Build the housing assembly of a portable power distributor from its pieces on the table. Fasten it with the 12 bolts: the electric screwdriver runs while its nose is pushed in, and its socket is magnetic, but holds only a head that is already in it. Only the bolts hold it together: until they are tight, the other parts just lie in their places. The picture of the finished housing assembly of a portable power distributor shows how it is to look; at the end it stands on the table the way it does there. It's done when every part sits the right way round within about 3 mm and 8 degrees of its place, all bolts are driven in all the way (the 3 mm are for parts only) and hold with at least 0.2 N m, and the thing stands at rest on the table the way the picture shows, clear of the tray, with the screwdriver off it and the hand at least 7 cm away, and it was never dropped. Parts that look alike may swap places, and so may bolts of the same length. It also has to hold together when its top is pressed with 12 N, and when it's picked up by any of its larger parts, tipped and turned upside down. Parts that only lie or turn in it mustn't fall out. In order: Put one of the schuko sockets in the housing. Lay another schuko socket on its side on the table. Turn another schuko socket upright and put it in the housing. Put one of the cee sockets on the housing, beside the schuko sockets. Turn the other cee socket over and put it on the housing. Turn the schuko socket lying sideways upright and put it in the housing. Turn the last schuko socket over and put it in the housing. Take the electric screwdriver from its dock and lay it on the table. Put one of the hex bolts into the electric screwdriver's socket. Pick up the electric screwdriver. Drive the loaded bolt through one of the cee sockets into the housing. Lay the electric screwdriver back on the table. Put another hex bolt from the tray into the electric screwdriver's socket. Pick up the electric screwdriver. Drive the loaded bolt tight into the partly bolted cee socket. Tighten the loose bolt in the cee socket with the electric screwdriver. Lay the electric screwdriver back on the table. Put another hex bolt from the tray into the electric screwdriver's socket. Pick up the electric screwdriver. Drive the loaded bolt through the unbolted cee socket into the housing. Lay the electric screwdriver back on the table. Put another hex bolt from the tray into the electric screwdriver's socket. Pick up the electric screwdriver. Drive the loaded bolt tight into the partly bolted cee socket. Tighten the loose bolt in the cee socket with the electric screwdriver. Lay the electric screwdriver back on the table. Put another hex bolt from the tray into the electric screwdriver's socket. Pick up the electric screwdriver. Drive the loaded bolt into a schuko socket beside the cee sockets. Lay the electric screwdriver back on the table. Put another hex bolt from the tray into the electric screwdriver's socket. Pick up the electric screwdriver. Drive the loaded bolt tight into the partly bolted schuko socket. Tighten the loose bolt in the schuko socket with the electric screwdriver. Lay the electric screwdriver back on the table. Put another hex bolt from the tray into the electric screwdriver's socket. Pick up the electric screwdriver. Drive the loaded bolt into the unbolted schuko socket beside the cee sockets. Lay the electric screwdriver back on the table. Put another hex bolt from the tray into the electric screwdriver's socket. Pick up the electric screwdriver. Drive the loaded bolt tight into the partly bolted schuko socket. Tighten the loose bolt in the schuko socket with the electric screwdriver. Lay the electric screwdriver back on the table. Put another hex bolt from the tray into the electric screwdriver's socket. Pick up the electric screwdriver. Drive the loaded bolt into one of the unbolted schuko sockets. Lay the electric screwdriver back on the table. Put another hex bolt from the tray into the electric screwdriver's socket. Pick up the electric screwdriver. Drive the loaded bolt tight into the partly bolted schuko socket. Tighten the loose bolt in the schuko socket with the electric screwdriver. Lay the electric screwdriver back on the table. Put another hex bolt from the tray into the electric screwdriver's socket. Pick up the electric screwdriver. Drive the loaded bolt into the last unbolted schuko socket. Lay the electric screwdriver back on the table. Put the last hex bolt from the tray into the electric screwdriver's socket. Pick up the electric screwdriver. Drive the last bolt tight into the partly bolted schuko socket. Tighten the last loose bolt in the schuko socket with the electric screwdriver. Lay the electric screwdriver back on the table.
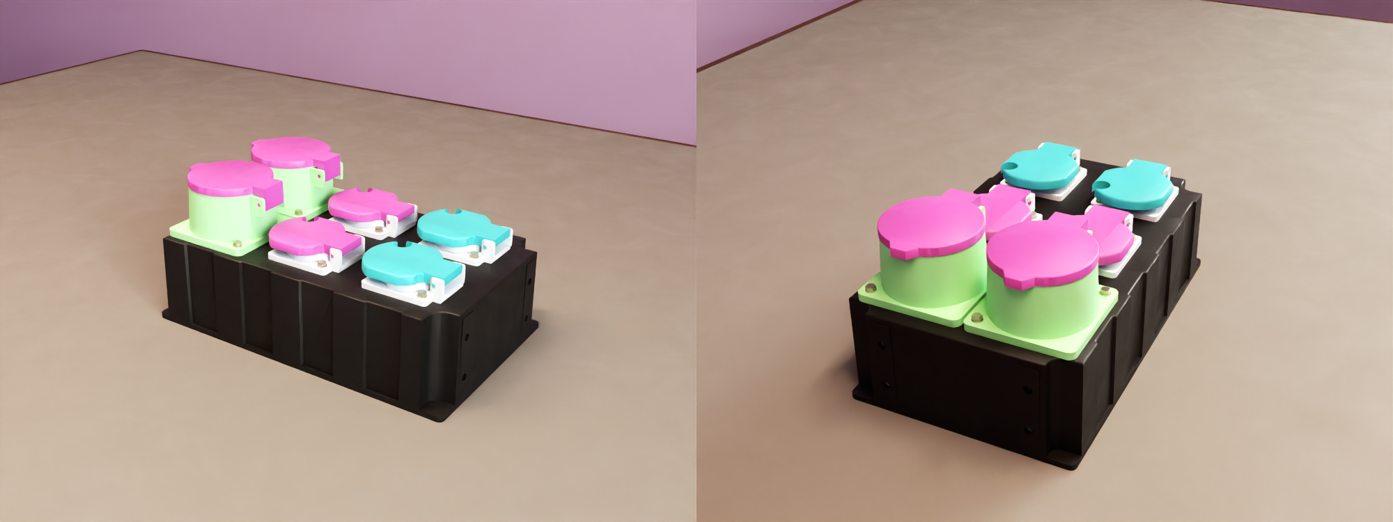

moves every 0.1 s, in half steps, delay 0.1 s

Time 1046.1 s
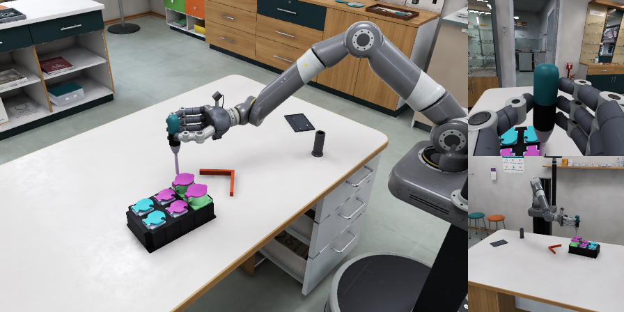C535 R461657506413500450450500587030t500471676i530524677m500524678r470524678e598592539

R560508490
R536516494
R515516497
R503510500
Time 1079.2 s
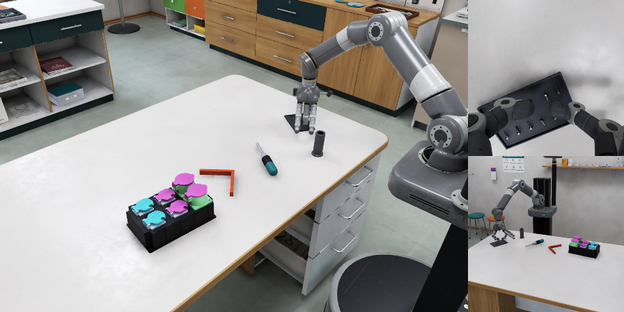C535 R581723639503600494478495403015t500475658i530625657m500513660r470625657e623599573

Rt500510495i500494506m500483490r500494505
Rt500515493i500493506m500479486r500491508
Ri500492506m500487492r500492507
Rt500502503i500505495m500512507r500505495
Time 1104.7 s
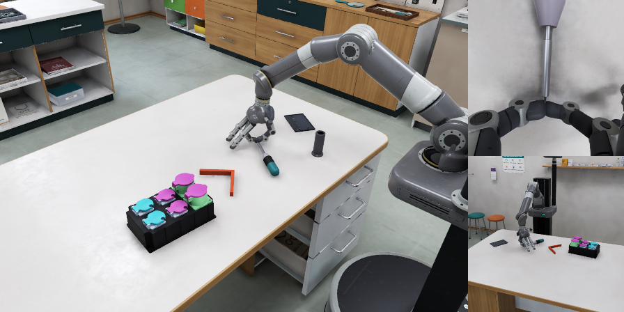C535 R524725599492600498404492474000t500489658i530613667m500506660r470612667e593603546

R504498493499502502500
R503498490
R503498490
hold
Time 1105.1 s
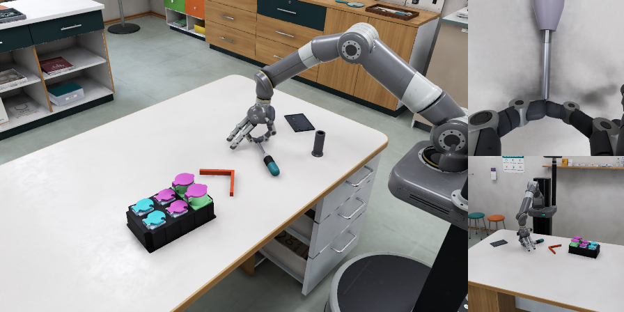C535 R525725597491600497404491475000t500489658i530613667m500507660r470612667e594602546

R501500496501500498500
R501500496503500490500
R500500497506500484500
R497500497504500483500
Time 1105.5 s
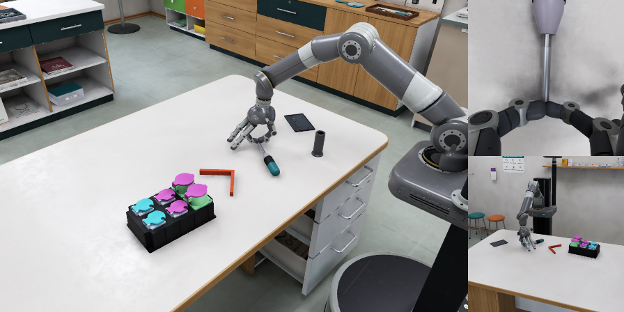C535 R525725597494600498403494475000t500489658i530613667m500507660r470612667e593602545

R498500499504500485500
R501500498503500490500
R500498500
R499498504
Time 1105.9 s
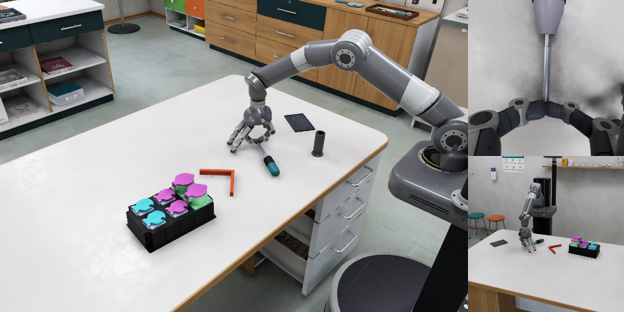C535 R525725596505600501403505475000t500489658i530613667m500507660r470612667e588606542

R499498507
R498498509
R497500510
R498500509
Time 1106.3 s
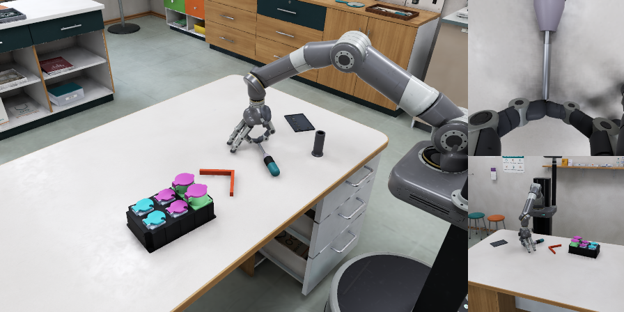C535 R525725598505600501403505475000t500489658i530613667m500507660r470612667e588608542

R498500506
hold
hold
hold
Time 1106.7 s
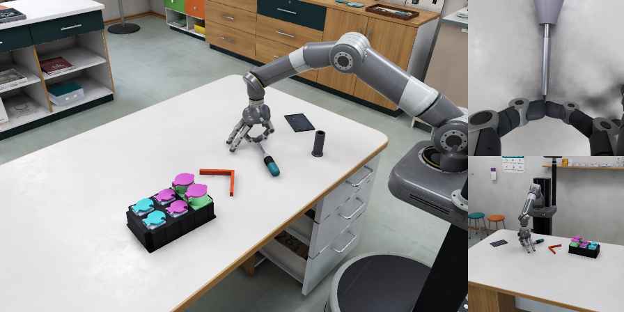C535 R524725599505600501403505475000t500489658i530613667m500506660r470612667e588608543

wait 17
Ri500501499m500499499r500502499
Rt500498500i500506495m500503500r500506495
Rt500495500i500511491m500507500r500510492
Rt500494500i500511491m500508500r500509492
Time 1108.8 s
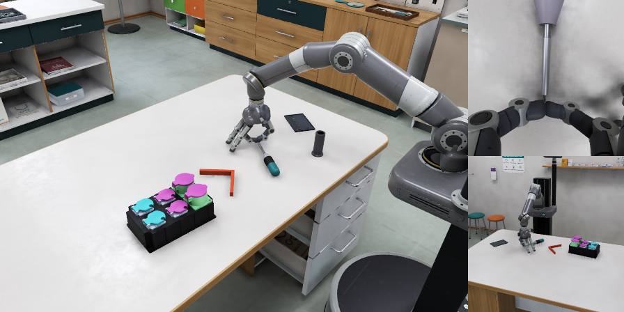C535 R524725599505600501403505475000t500489658i530614665m500507660r470616665e588608543

Rt500495500r500510491
Rr500505496
Rr500505496
hold
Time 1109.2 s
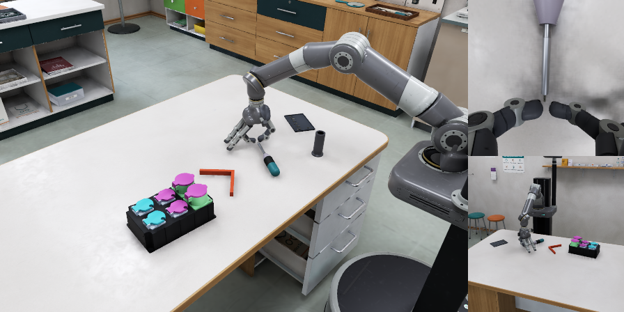C535 R524725599505600501403505475008t500483658i530624657m500515660r470622660e588608543

R500494500r500501499
R499488502r500501499
R497474503
R499458504
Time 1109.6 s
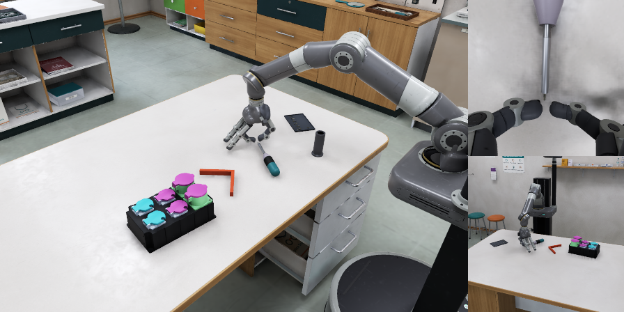C535 R524723599505600501403505475009t500483658i530625657m500515660r470623658e588608543

R500454503
R502460501
R502476501
R500490500
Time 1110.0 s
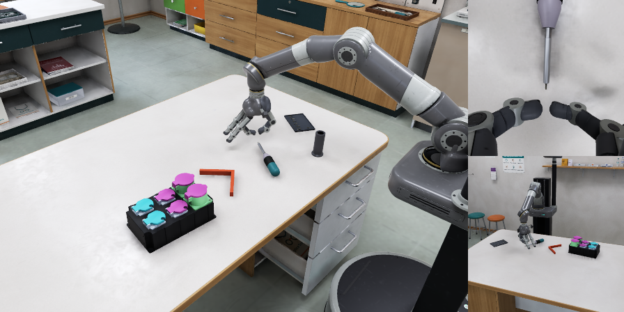C535 R524715599505600501403505475009t500483658i530625657m500515660r470623658e590604542

hold
hold
hold
hold
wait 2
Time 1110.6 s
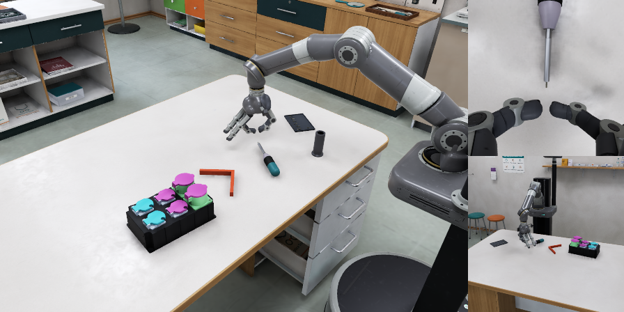C535 R524713599505600501403505475009t500483658i530625657m500515660r470623658e590603542

hold
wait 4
Rt500491508i500495504m500508507r500497502
Rt500471519i500485512m500532519r500486510
Rt500443521i500474518m500552520r500476516
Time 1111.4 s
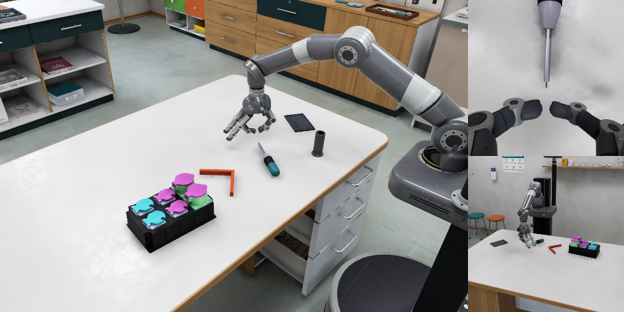C535 R524713599505600501403505475012t500481659i530624657m500517662r470622660e590603542

Rt500437511i500472517m500559510r500480512
Ri500479511r500489505
Rt500476496r500499500
Rt500488496m500512497
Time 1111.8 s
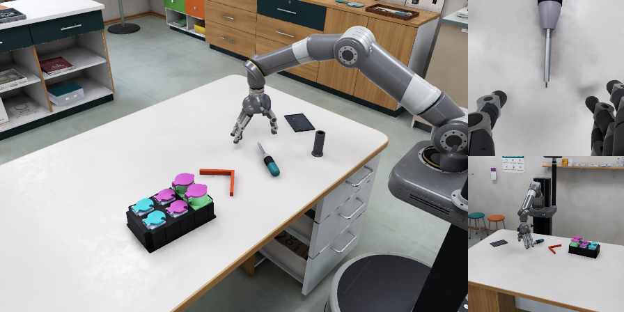C535 R524713599505600501403505475136t500420680i530595677m500579681r470592679e590603542

Ri500499500r500505496
Rm500505499r500505497
Rr500505497
Rr500505497
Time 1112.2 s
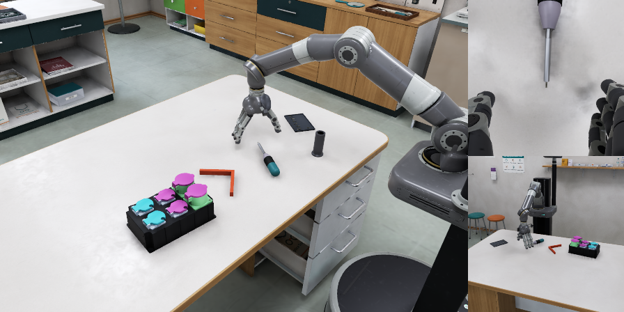C535 R524713599505600501403505475152t500408676i530590678m500590678r470589681e590603542

Rt500502500i500497500m500497500r500500497
R502498494t500511500i500489500m500489500r500492497
R504496485t500512500i500488500m500488500r500490497
R509494468499500502500t500510499i500489499m500489499
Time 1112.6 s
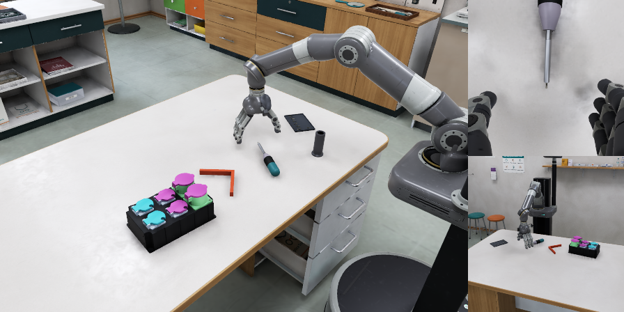C535 R524713599505600501403505475145t500415677i530583679m500583679r470581680e590603542

R514494452t500508500i500489500m500489500r500492499
R519494437500500503500t500507500i500488500m500489500r500489500
R520494426t500506500i500488500m500488500r500489500
R523494423499500502500t500507500i500488500m500488500r500489500
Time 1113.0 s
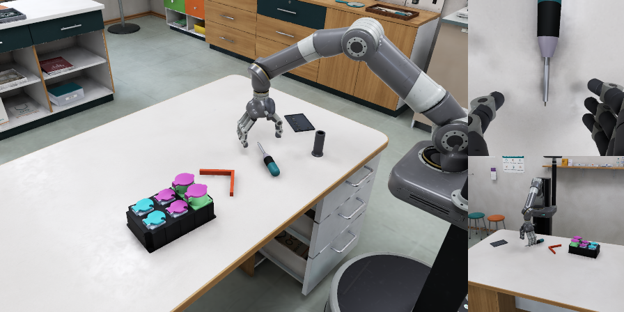C535 R527712587503600501403503475121t500425677i530568678m500569678r470570678e593595536

R523494423497498503500t500507500i500488500m500488500r500489500
R524494421t500508499i500488500m500488500r500489500
R527492421499500502500t500509499i500488500m500488500r500489500
R523494428499500502500t500510500i500488500m500488500r500489500
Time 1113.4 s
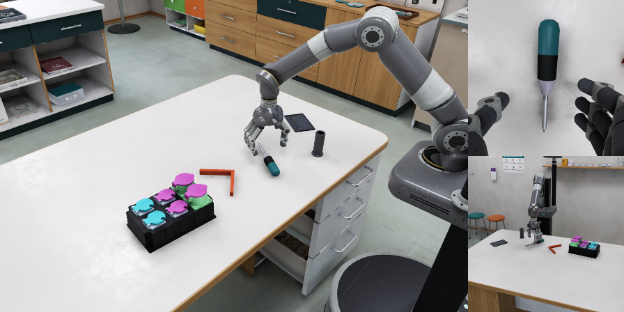C535 R533711567501600500403501474095t500434676i530552678m500552678r470556678e601583525

R519496440t500510500i500488500m500488500r500488500
R512498458t500511500i500489500m500489500r500488500
R506500471t500511500i500495500m500495500r500489500e505492481
R504500485499500502500t500510500i500496500m500496500r500495500
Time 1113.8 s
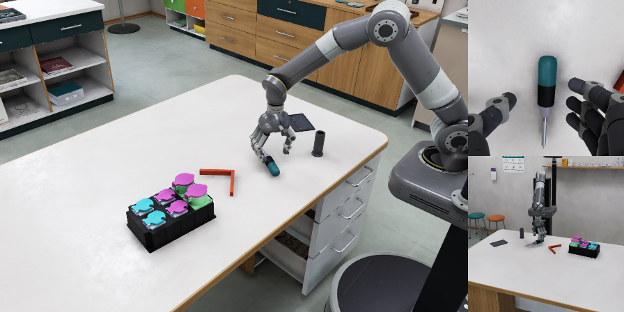C535 R536710557500600500403500474071t500446676i530539678m500540678r470542678e604579520

Rt500511500r500496500
Rt500512500
Rt500504499i500497499m500496499r500495499
Rt500512498i500493499m500492499r500492499
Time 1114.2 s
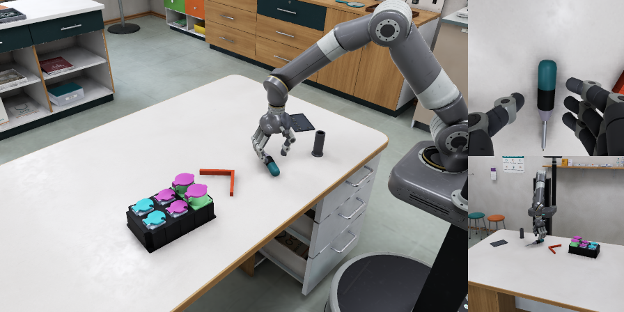C535 R537710557499600500403499474057t500457676i530537678m500537678r470537678e604579520

Rt500518496i500490498m500490498r500489498
Rt500502500i500502500m500503500r500503500
Ri500506501m500506501
Rr500507501
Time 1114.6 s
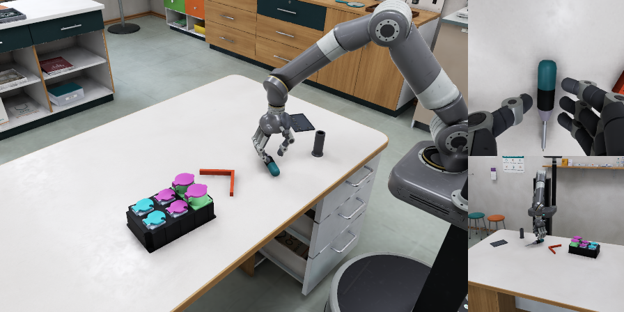C535 R537710557499600500403499474047t500464675i530535677m500535677r470535678e604579520

Rt500496501
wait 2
R500502500
R500510500
R500520500
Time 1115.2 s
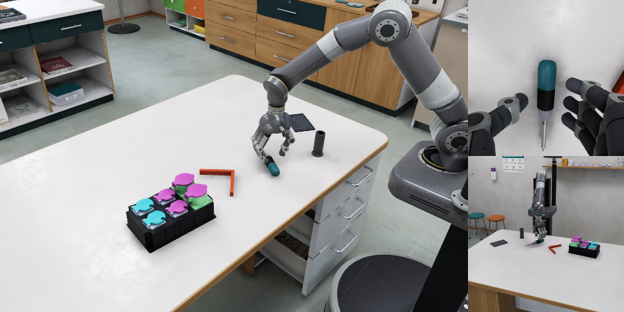C535 R537710557499600500403499474053t500461676i530537678m500537678r470537678e604579520

R497530500
R497538500501498498500
R500540503
R504538501500500500500
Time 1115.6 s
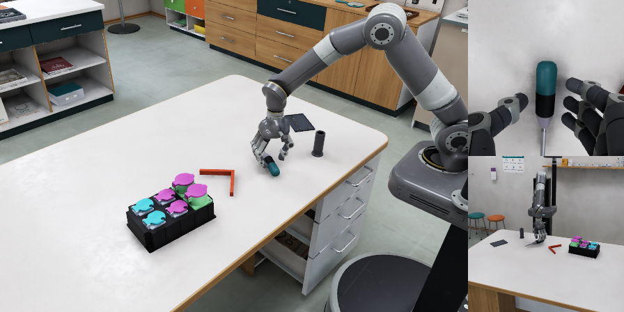C535 R536718557500600500404500473053t500461676i530538678m500537678r470537678e600583521

R504526501
R502514501
R500506500
hold
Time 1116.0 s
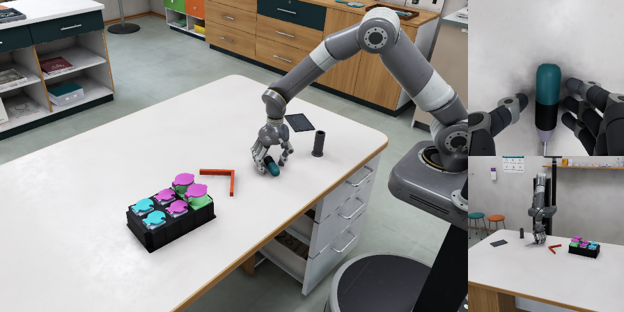C535 R537723557500600500404500473053t500461676i530538678m500537678r470537678e598585522

hold
Rt500501500i500499500m500499500r500499500
Rt500505500i500495500m500495500r500495500
hold
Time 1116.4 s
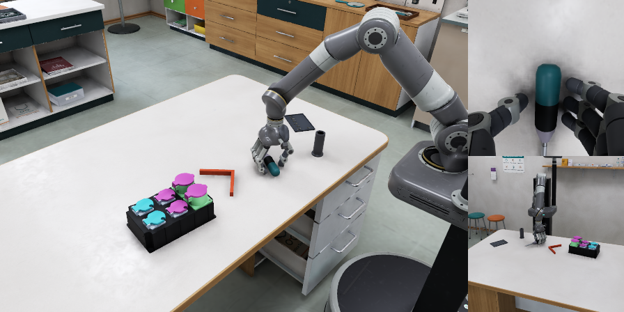C535 R537723557500600500404500473051t500462676i530536678m500536678r470536678e598585522

Rt500505500i500495500m500495500r500495500
Rt500505500i500495500m500495500r500495500
Rt500505500i500495500m500495500r500495500
Rt500505500i500495500m500495500r500495500
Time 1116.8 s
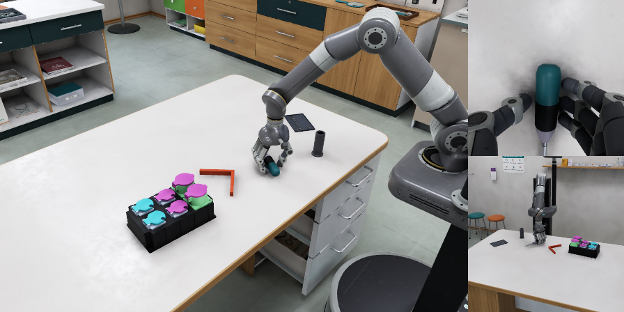C535 R537723557500600500404500473040t500467676i530531678m500530678r470530678e598585522

Rt500505500i500495500m500495500r500495500
Rt500505500i500495500m500499500r500499500
Rt500500501i500500501
Rt500509497i500496498m500495498r500495498
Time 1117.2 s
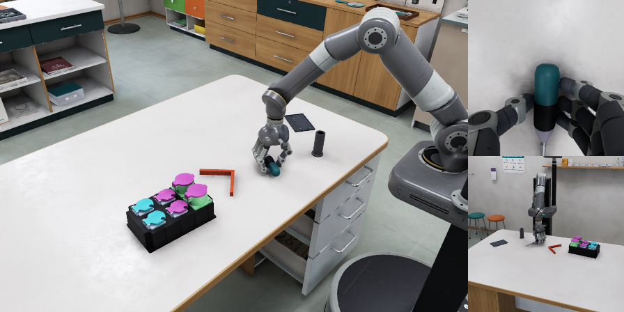C535 R537723557500600500404500473034t500471676i530527679m500527678r470528678e598584522

Rt500519493i500490497m500489497r500489497
Rt500525490i500486496m500486496r500486496
Ri500487496m500486496
Rt500524491i500486496m500486496r500486496
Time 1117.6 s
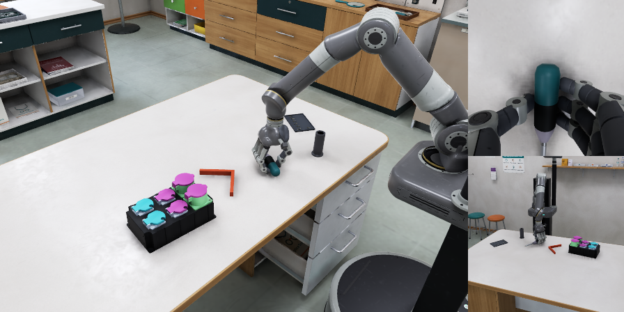C535 R537723557500600500404500473030t500473675i530526678m500526678r470526678e598585522

hold
hold
hold
hold
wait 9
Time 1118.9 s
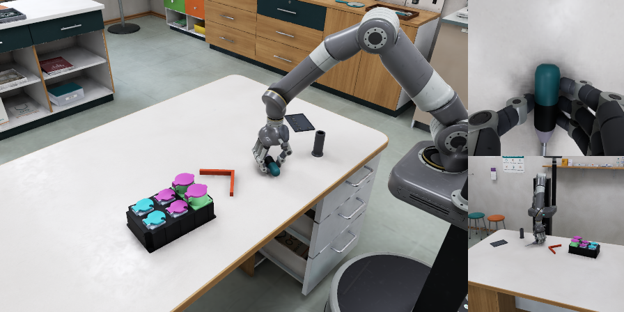C535 R537723557500600500404500473030t500473675i530526678m500526678r470526678e598585522

hold
hold
hold
hold
hold
hold
hold
hold
Ri500486495
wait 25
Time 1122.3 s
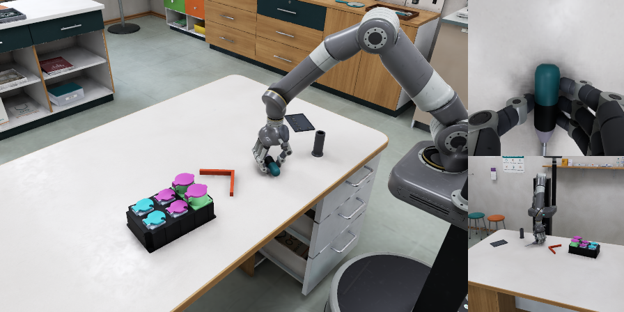C535 R537723557500600500404500473030t500473675i530526678m500526678r470526678e598585522

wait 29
Rt500523491
hold
hold
Ri500486495
hold
hold
hold
hold
hold
hold
hold
hold
hold
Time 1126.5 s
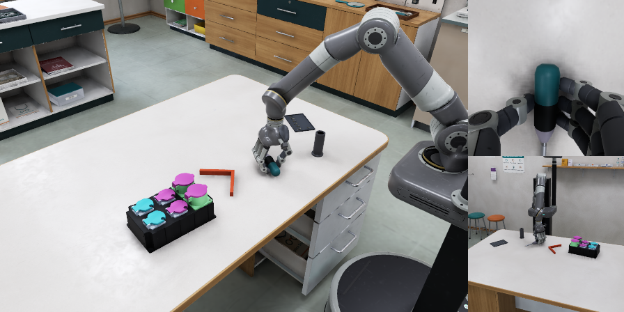C535 R537723557500600500404500473030t500473675i530526678m500526678r470526678e598585522

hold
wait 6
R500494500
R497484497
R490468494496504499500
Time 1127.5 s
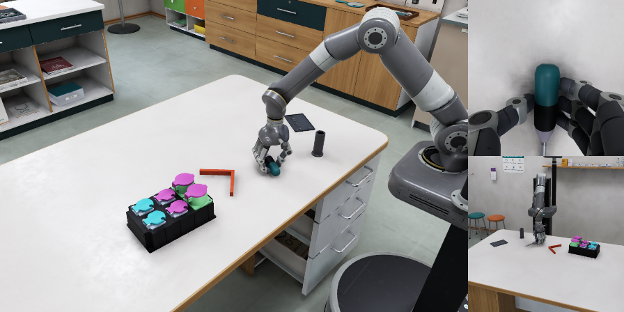C535 R537722557500600500404500473030t500473675i530525678m500526678r470526678e598584522

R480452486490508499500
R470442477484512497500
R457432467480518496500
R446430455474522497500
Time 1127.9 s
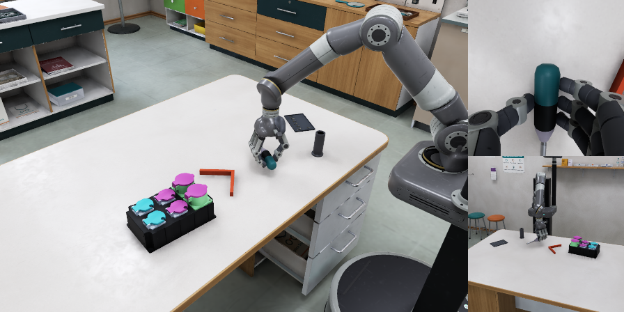C535 R530710552501599489401499483030t500473675i530525677m500526678r470526678e600583523

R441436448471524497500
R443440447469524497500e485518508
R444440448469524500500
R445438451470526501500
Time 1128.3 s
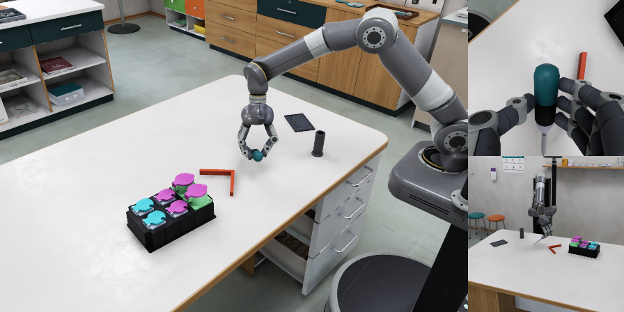C535 R517696540499594467400499501029t500473675i530525677m500525678r470523677e598586525

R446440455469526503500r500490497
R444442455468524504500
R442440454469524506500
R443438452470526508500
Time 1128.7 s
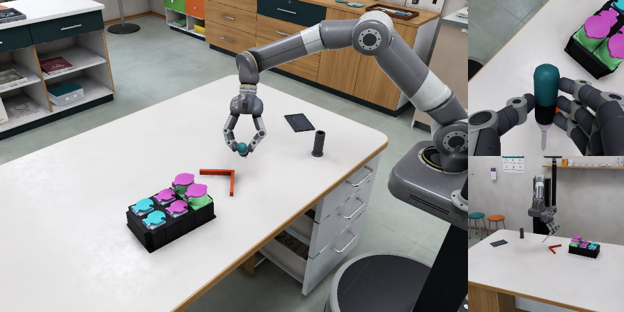C535 R505683529489584447402500520029t500473675i530525677m500525678r470523677e596588528

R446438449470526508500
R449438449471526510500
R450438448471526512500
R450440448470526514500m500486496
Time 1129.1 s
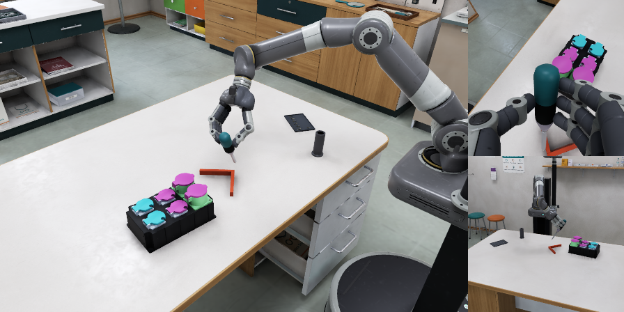C535 R494671519475572435407500536029t500473675i530525677m500525678r470523677e597588529

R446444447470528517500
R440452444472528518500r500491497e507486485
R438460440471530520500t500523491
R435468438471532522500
